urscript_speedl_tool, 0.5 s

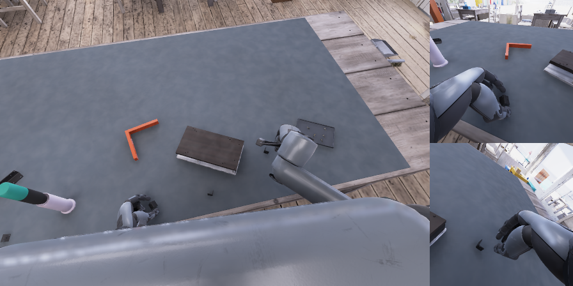R 227 637 318, 0 100 0, 37 0 93, 10, tips 17 34 124, 25 60 124, 6 60 124, -13 40 67. L -213 678 114, 45 82 37, 75 -11 -65, 21, tips 17 -20 123, 26 -72 125, 6 -44 75, -13 -40 67. Base. Camera 693, 0 89 46, 100 0 0

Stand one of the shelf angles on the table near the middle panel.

speedl(in_tool([0.000, 0.000, 0.000, 0.00, 0.00, 0.00]), a=5) # right
rq_move(229) # right
set_thumb([0.000, 0.000, 0.000]) # right
set_index([0.000, 0.000, 0.000]) # right
set_middle([0.000, 0.000, 0.000]) # right
set_ring([0.000, 0.000, 0.000]) # right
speedl(in_tool([-0.004, -0.002, 0.004, 0.00, 0.00, 0.00]), a=5) # left
rq_move(200) # left
set_thumb([0.000, 0.000, 0.000]) # left
set_index([0.000, 0.000, 0.000]) # left
set_middle([0.000, 0.000, 0.000]) # left
set_ring([0.000, 0.000, 0.000]) # left
set_base([0.000, 0.000, 0.000])
